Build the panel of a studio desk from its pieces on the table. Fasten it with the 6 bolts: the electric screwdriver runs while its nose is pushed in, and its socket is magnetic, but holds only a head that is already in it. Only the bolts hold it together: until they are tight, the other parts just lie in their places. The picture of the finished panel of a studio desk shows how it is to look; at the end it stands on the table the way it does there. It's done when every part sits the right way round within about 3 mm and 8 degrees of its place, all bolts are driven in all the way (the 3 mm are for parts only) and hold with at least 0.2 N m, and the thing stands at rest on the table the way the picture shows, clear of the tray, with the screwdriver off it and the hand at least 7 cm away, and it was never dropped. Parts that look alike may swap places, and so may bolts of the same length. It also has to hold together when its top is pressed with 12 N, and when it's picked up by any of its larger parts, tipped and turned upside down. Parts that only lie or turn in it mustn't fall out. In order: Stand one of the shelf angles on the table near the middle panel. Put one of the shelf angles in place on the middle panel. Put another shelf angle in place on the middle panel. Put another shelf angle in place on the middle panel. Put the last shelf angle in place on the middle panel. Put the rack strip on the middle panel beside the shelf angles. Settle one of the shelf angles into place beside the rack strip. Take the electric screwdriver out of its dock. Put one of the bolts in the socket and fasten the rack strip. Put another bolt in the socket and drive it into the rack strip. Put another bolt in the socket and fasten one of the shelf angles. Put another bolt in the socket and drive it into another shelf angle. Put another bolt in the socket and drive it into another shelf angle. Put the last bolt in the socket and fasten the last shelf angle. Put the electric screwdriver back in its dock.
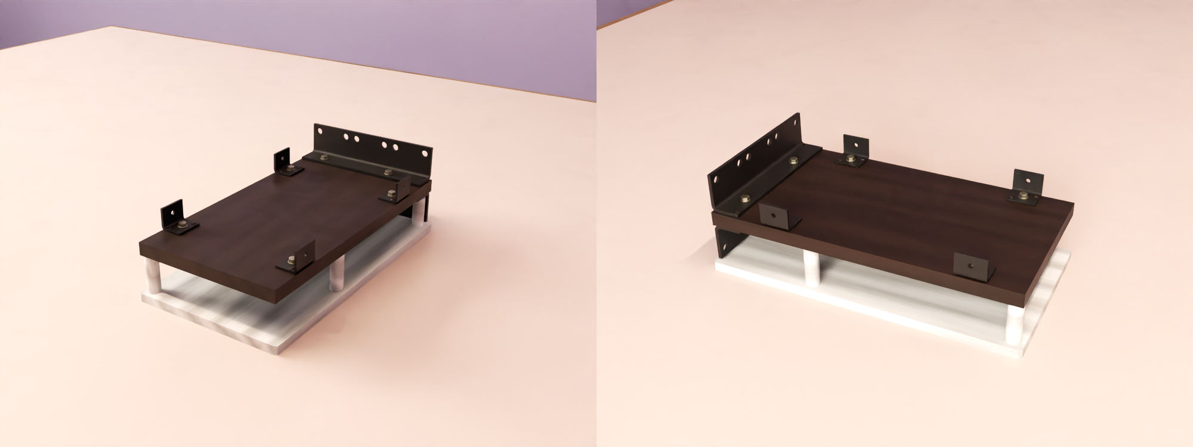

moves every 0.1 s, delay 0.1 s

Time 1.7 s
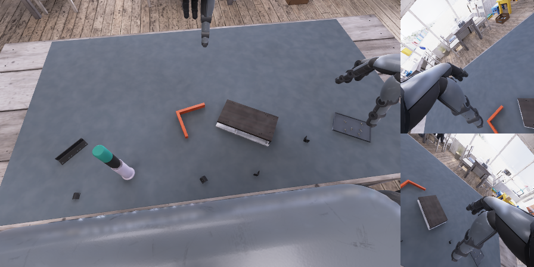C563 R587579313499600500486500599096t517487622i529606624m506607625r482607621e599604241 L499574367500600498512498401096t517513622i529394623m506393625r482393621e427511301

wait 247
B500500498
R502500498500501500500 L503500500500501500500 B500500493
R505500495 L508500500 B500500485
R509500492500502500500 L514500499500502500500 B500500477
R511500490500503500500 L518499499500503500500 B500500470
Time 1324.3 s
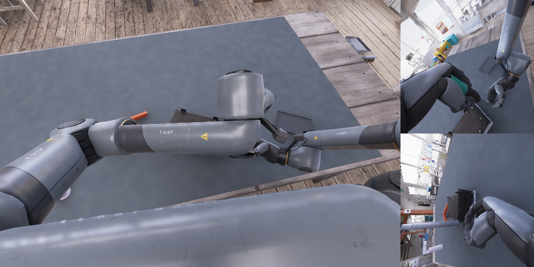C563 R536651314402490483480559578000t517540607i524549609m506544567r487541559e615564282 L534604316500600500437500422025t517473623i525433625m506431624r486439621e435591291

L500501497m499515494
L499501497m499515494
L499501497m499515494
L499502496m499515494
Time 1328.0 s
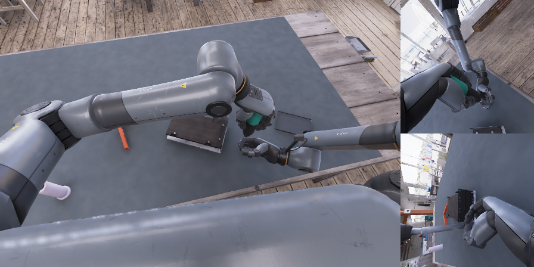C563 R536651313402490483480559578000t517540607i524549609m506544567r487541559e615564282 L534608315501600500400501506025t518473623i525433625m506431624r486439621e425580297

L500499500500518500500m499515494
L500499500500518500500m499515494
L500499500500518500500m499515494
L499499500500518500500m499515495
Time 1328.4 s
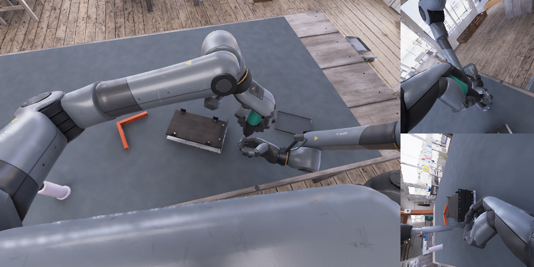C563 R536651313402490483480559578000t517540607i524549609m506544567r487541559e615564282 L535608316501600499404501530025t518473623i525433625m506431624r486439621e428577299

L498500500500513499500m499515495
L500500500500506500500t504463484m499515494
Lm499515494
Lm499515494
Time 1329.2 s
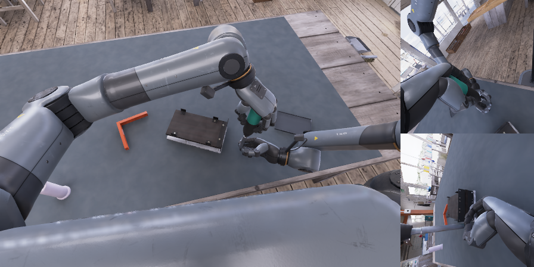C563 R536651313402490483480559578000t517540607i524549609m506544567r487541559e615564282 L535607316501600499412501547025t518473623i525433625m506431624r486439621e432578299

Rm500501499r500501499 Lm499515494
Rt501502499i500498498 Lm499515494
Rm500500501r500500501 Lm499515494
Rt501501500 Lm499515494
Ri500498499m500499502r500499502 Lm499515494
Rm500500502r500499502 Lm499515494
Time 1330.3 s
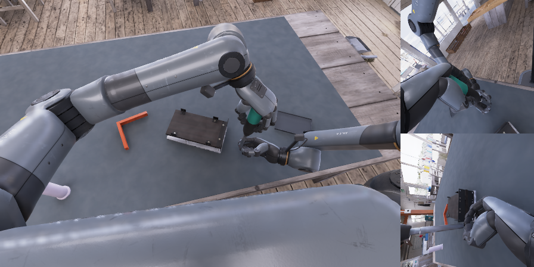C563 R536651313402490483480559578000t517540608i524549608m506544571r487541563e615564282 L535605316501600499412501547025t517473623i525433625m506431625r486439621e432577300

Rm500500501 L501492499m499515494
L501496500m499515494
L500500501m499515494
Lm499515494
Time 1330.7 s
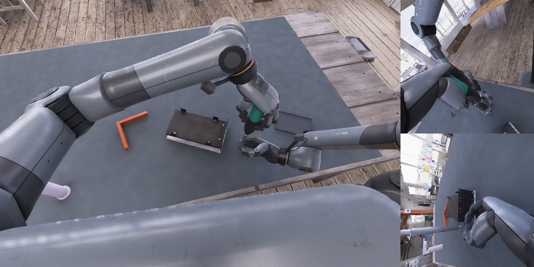C563 R536651313402490483480559578000t517540608i524549608m506544571r487541563e615564282 L535604316501600499412501547025t517473623i525433625m506431624r486439621e432576300

Lm499515494
Lm499515494
Lm499515494
Lm499515494
Lm499515494
Lm499515494
Lm499515494
Lm499515494
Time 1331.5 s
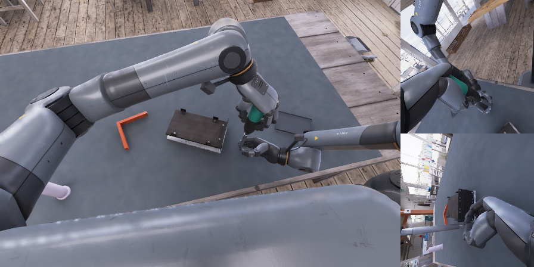C563 R536651313402490483480559578000t517540608i524549608m506544571r487541563e615564282 L535604316501600499412501547025t517473623i525433625m506431624r486439621e432576300

Lm499515494
Lm499515494
Lm499515494
Lm499515494
Lm499515494
Lm499515494
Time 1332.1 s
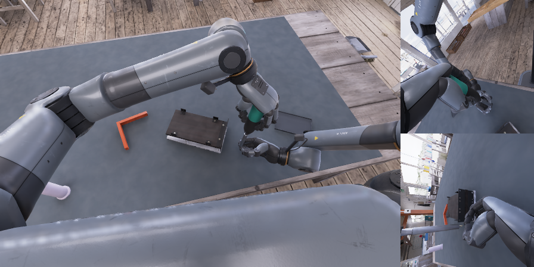C563 R536651313402490483480559578000t517540608i524549608m506544571r487541563e615564282 L535604316501600499412501547025t517473623i525433625m506431624r486439621e432576300

Lm499515494
Lm499515494
Lm499515494
Lm499515494
Lm499515494
Lm499515494
Lm499515494
Lm499515494
Lm499515494
Lm499515494
Lm499515494
Lm499515494
Lm499515494
Lm499515494
Lm499515494
Lm499515494
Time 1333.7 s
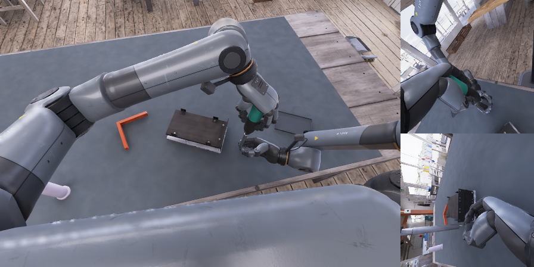C563 R536651313402490483480559578000t517540608i524549608m506544571r487541563e615564282 L535604316501600499412501547025t517473623i525433625m506431624r486439621e432576300

Lm499515494
Lm499515494
Lm499515494
Lm499515494
Lm499515494
Lm499515494
Lm499515494
Lm499515494
Lm499515494
Lm499515494
Lm499515494
Lm499515494
Lm499515494
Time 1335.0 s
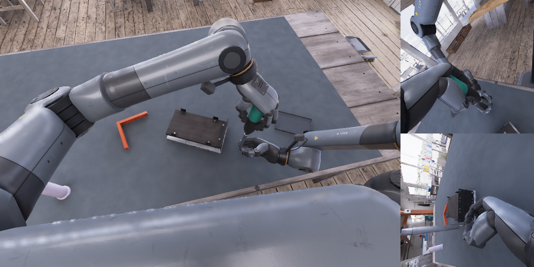C563 R536651313402490483480559578000t517540608i524549608m506544571r487541563e615564282 L535604316501600499412501547025t517473623i525433625m506431624r486439621e432576300

Lm499515494
Lm499515494
Lm499515494
Lm499515494
Lm499515494
Lm499515494
Lm499515494
Lm499515494
Lm499515494
Lt504463485m499515494
Lm499515494
Lm499515494
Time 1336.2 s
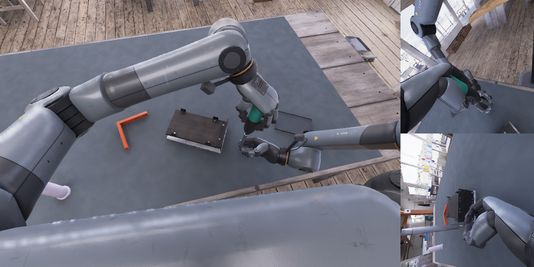C563 R536651313402490483480559578000t517540608i524549608m506544571r487541563e615564282 L535604316501600499412501547025t517473624i525433625m506431625r486439621e432576300

Lm499515494
Lt505462484i499523491m499515494
Lt506462484m499515494
Lm499515494
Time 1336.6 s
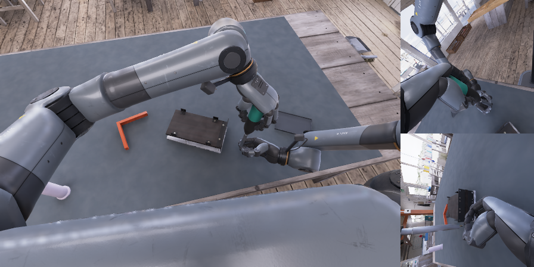C563 R536651313402490483480559578000t517540608i524549608m506544571r487541563e615564282 L535604316501600499412501547025t516474624i525434625m506431625r486439621e432576300

Lm499515494
Lm499515494
Lm499515494
Lm499515494
Lm499515494
Lm499515494
Lm499515494
Lm499515494
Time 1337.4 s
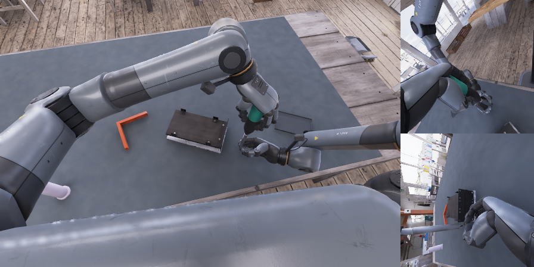C563 R536651313402490483480559578000t517540608i524549608m506544571r487541563e615564282 L535604316501600499412501547025t516474624i525434625m506431624r486439621e432576300

Lm499515494
Lt507462484m499515494
Lm499515494
Lm499515494
Lt505462484m499515494
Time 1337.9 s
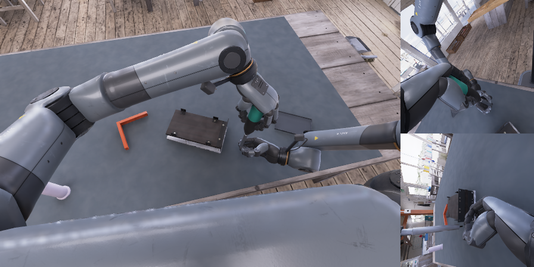C563 R536651313402490483480559578000t517540608i524549608m506544571r487541563e615564282 L535604316501600499412501547025t518474624i525434625m506432624r486439621e432576300

Lm499515494
Lm499515494
Lm499515494
Lm499515494
Lm499515494
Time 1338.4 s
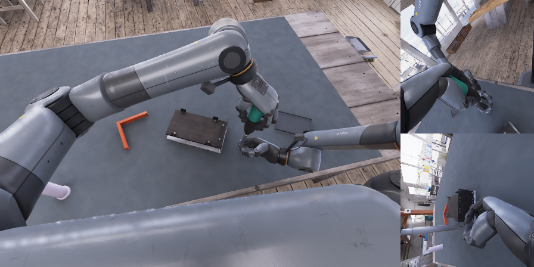C563 R536651313402490483480559578000t517540608i524549608m506544571r487541563e615564282 L535604316501600499412501547025t517474624i525434625m506431624r486439621e432576300

Lm499515494
Lm499515494
Lm499515494
Lm499515494
Lm499515494
Lm499515494
Lm499515494
Lm499515494
Lm499515494
Lm499515494
Lm499515494
Lm499515494
Lm499515494
Lm499515494
Lm499515494
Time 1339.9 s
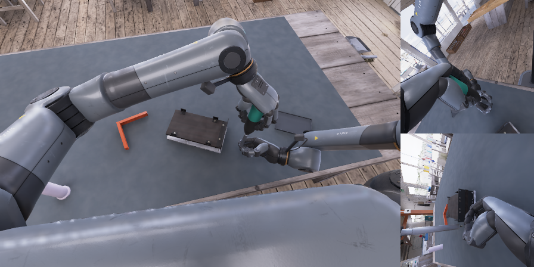C563 R536651313402490483480559578000t517540608i524549608m506544571r487541563e615564282 L535604316501600499412501547025t517474624i525434625m506431624r486439621e432576300

Lm499515494
Lm499515494
Lm499515494
Lm499515494
Lm499515494
Lm499515494
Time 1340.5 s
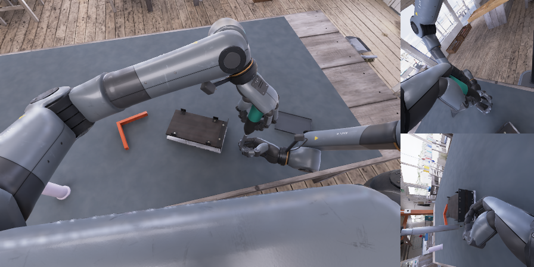C563 R536651313402490483480559578000t517540608i524549608m506544571r487541563e615564282 L535604316501600499412501547025t517474624i525434625m506431624r486439621e432576300

Lm499515494
Lm499515494
R500500500 Lm499515494
R505499503501500499500t500499500i500501500m500500501r500500501 L495494503500498499500m499515494
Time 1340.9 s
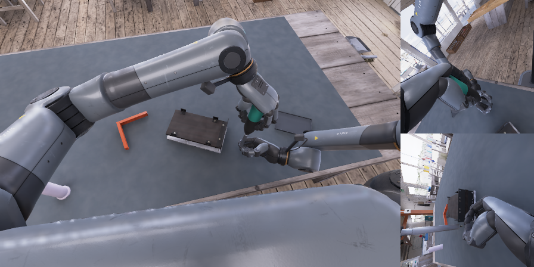C563 R536651313402490483480559578000t517540608i524549608m506544571r487541563e615564282 L535604316501600499412501547025t517474624i525434625m506431624r486439621e432576300

R512498507502499498500t500496500i501506500m500500502r500499502 L489487507500495499500m499515494
R504490515506496495500t500494500i501510500m500500503r500499503 L480488514500491500500m499515494
R488479524511494490500t500494500 L469495522500486500500m499515494
R476472529514492487500 L462499527500483500500m499515494
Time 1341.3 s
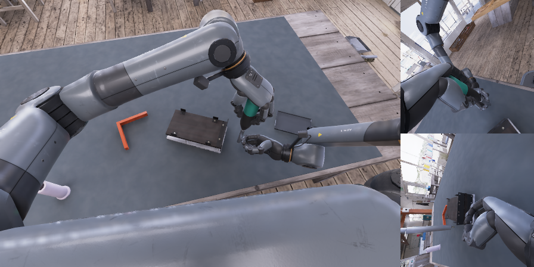C563 R537648318402497479480555581000t517535608i525557608m506544574r487540566e615558284 L528601321501600499407501538025t517474624i525434625m506431624r486439621e423576298

R472471530514492487500i500502501e493469520 L461499528500483500500m499515494
R471473530515492487500e486469526 L462499527500483500500m499515494
R470475530517491487500e482470528 L464499528500483501500m499515494e474498486
R468480531518490487500e477475530 L465499527501483501500m499515494
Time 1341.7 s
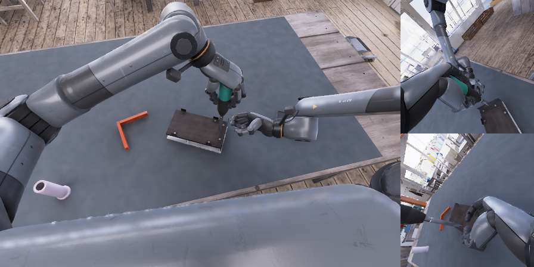C563 R526638331407522469480540589003t517533608i525560609m506544575r487540566e611547294 L512602333502600499401502512025t517474624i525434625m506431624r486439621e412577292

R467485533518490487500e474480529 L463499529500483500500m499515494e478501489
R465490535520491487500 L463497530501483500500m499515494
R465498533520491487500e471494526 L462501529500483500500m499515494
R466501533521490489500 L464498528501483500500m499515494e484496490
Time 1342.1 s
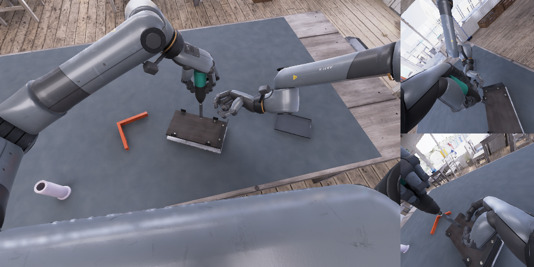C563 R511633345419548467472518594003t517532608i525560609m506544575r487540566e599540306 L495601346502600500401502486025t517474624i525434624m506431624r486439621e403575286

R469509532521490490500e467508523 L467500526501483501500m499515494
R471516531520492491500e466514521 L474506520500487501500m499515494e490503493
R470517532520492492500 L482510514500492500500m499515494
R471522528519492493500 L490516506500496500500m499515494
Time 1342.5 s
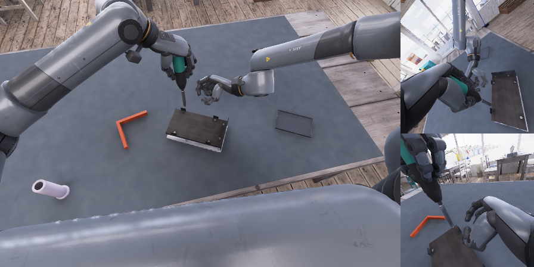C563 R498637360432569474459494591003t517532608i525560609m506544575r487540566e584544315 L482602356501600500406501465025t517474624i525434624m506431624r486439621e399575283

R473524526519492494500e469529510 L497518501m499515494
R479524522516494495500 L501516499m499515494
R485525515511496496500 L501516499m499515494
R493525508506498498500e483522501 L501511500m499515494
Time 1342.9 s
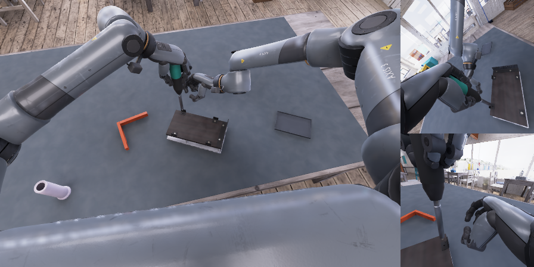C563 R487648371442580485447477582003t517532608i525560609m506544575r487540566e571556319 L480611357501600500407501463025t517474624i525434624m506431624r486439621e399578281

R499522503 Lm499515494
R501514500 Lm499515494
Lm499515494
Lm499515494
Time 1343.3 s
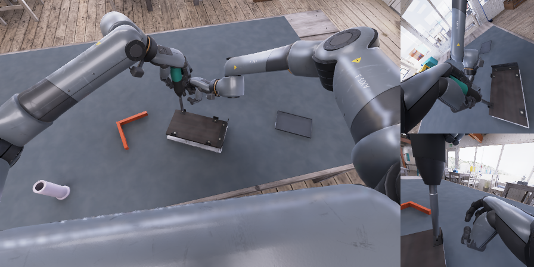C563 R486655372443581487446475580003t517532608i525560609m506544575r487540566e568560319 L480612357501600500407501463025t517474624i525434624m506431624r486439621e399578281

R500500499 Lm499515494
Lm499515494
Li499522491m499515494
Lm499515494
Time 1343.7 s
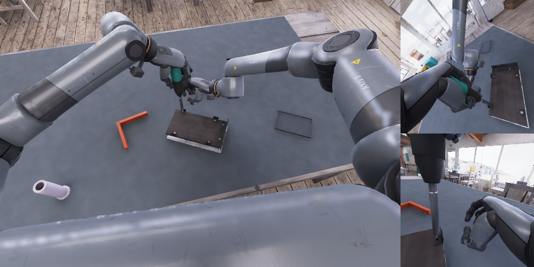C563 R486655372443581487446474580003t517532608i525560609m506544575r487540566e568561319 L480612357501600500407501463025t517474624i525434624m506431624r486439621e399578281

Lm499515494
Lm499515494
Lm499515494
Lm499515494
Lm499515494
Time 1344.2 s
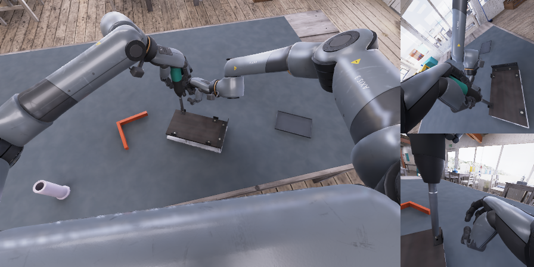C563 R486655372443581487446474580003t517532608i525560609m506544575r487540566e568561319 L480612357501600500407501463025t517474624i525434624m506431624r486439621e399578281

Lm499515494
Lm499515494
Lm499515494
Lm499515494
Lm499515494
Li499522492m499515494
Li499522492m499515494
Li499522492m499515494
Lm499515494
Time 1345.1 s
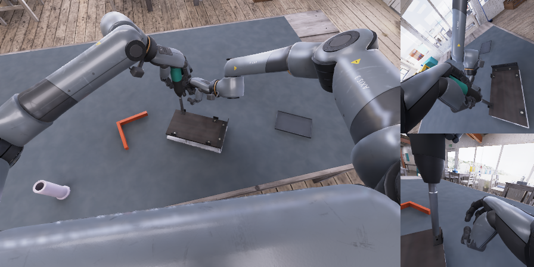C563 R486655372443581487446474580003t517532608i525560609m506544575r487540566e568561319 L480612357501600500407501463025t517474624i525434624m506431624r486439621e399578282

Lm499515494
Lm499515494
Lm499515494
Lm499515494
Lm499515494
Lm499515494
Lm499515494
Lm499515494
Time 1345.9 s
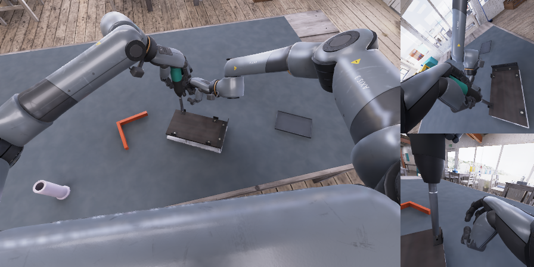C563 R486655372443581487446474580003t517532608i525560609m506544575r487540566e568561319 L480612357501600500407501463025t517474624i525434624m506431624r486439621e399578282

Lm499515494
Lm499515494
Lm499515494
Li499522492m499515494
Li499522492m499515494
Lm499515494
Lm499515494
Lm499515494
Lm499515494
Li499522492m499515494
Li499522492m499515494
Li499522492m499515494
Li499522492m499515494
Li499522492m499515494
Li499522492m499515494
Li499522492m499515494
Li499522492m499515494
L500499499i499522492m499515494
L500500500i499522492m499515494
L499502500i499522492m499515494
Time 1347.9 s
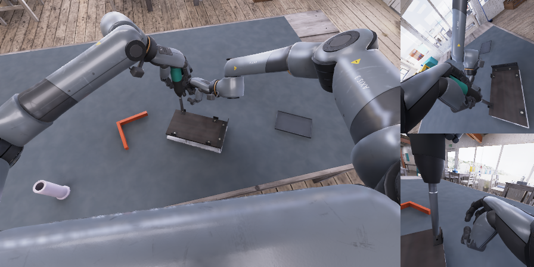C563 R486655372443581487446474580003t517532608i525560609m506544575r487540566e568561319 L480613357501600500407501463025t517474624i525434624m506431624r486439621e399578281

L499504500i499522492m499515494
L499504501i499522492m499515494
L499502501i499522492m499515494
L499501500i499522492m499515494
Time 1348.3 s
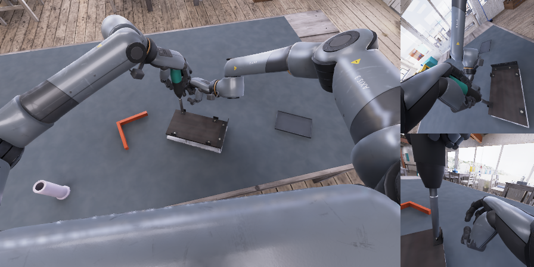C563 R486655372443581487446474580003t517532608i525560609m506544575r487540566e568561319 L480615357501600500407501463025t517474624i525434624m506431624r486439621e399579281

L500501499i499522492m499515494
L500501499i499522492m499515494
L500502499i499522492m499515494
L500499500i499522492m499515494
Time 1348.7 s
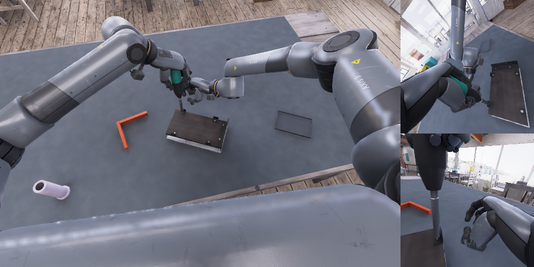C563 R486655372443581487446474580003t517532608i525560609m506544575r487540566e568561319 L480615358501600501407501463025t517474624i525434624m506431624r486439621e399579281

Li499522492m499515494
Li499522492m499515494
Li499522492m499515494
L500499499i499522492m499515494
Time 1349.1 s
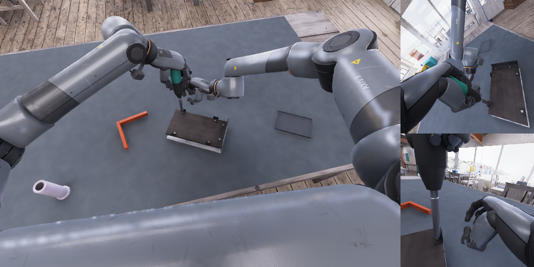C563 R486655372443581487446475580003t517532608i525560609m506544575r487540566e568561319 L480615357501600500407501463025t517474624i525434624m506431624r486439621e399579281

Li499522492m499515494
Li499522492m499515494
Li499522492m499515494
Li499522492m499515494
Li499522492m499515494
Lt504462484i499522492m499515494
Li499522492m499515494
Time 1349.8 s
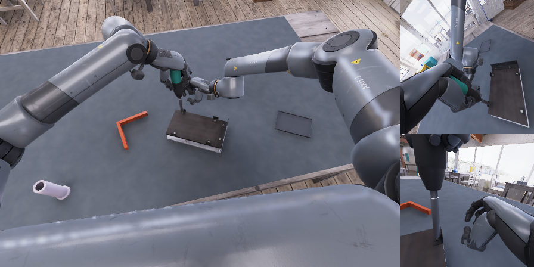C563 R486655372443581487446474580003t517532608i525560609m506544575r487540566e568561319 L480615357501600500407501463025t517474624i525434624m506431624r486439621e399579281

L501499499t505462484i499522492m499516494
L503499499i499522492m499516494
Li499522492m499516494
Li499522492m499516494
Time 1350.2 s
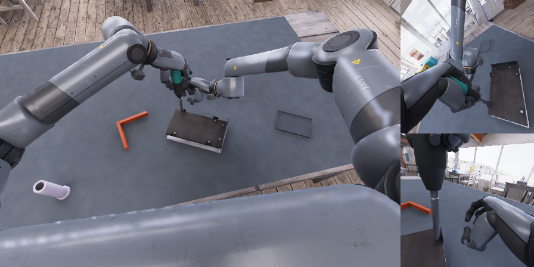C563 R486655372443581487446474580003t517532608i525560609m506544575r487540566e568561319 L480615357501600500407501463025t516473624i525434624m506431625r486439621e399579281

L499499499i499522492m499516493
L497499498i499522492m499516493
L497499498i499522492m499516493
Li499522492m499516494
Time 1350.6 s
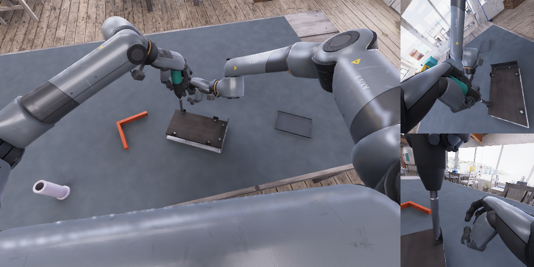C563 R486655372443581487446474580003t517532608i525560609m506544575r487540566e568561319 L479615357501600500407501463025t516474624i525434624m506431624r486439621e399579281

L501499499i499522492m499516494
L504499500i499522492m499516494
Lt506462484i499522492m499516494
L502500500i499522492m499516494
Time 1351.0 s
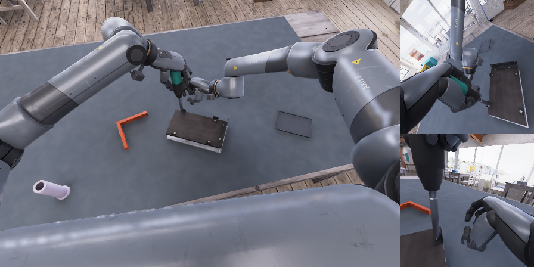C563 R486655372443581487446474580003t517532608i525560609m506544575r487540566e568561319 L480615357501600500407501463025t516473624i525434624m506431625r486439621e399579281

L499500499i499522492m499516494
L496499498i499522492m499516494
Li499522492m499516494
L499499499i499522492m499516494
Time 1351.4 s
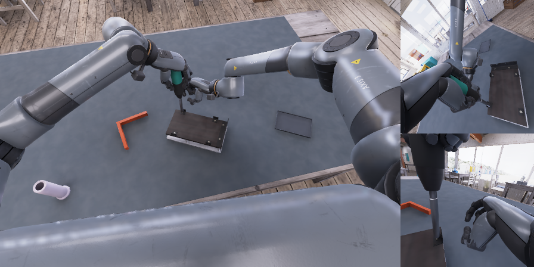C563 R486655372443581487446474580003t517532608i525560609m506544575r487540566e568561319 L479615357501600500407501463025t517474624i525434624m506431624r486439621e399579280

L502499500i499522492m499516494
L504499500i499522492m499516494
L504499500t506462484i499522492m499516494
Li499522492m499516494
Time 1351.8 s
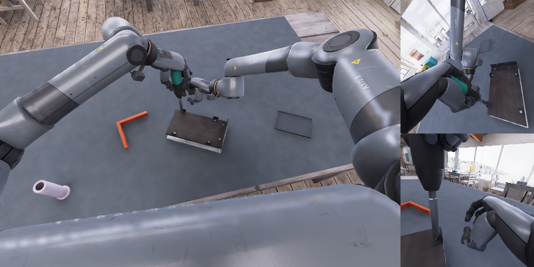C563 R486655372443581487446474580003t517532608i525560609m506544575r487540566e568561319 L480615357501600500407501463025t517473624i525434624m506431625r486439621e399579281

L499499501i499522492m499516494
L497500501i499522492m499516494
L497499501t506462484i499522492m499516494
Li499522492m499516494
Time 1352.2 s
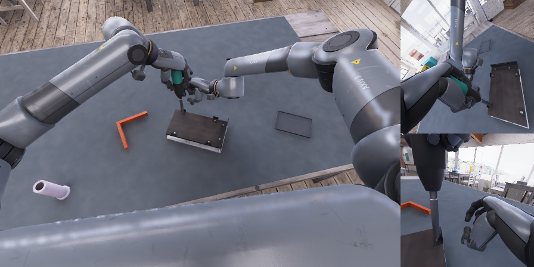C563 R486655372443581487446474580003t517532608i525560609m506544575r487540566e568561319 L480615357501600501407501463025t517473624i525434624m506431625r486439621e399579281

Li499522492m499516494
Li499522492m499516494
Li499522492m499516494e505511497
Li499522492m499516494
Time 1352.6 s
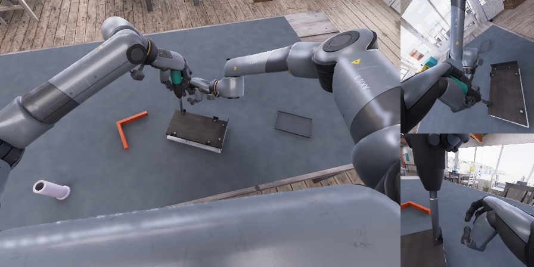C563 R486655372443581487446474580003t517532608i525560609m506544575r487540566e568561319 L480615357501600501407501463025t517473624i525433624m506431625r486439621e400581280

Li499522492m499516494
L500495500i499522492m499516494
L500492499i499522492m499516494
L500492499i499522492m499516494
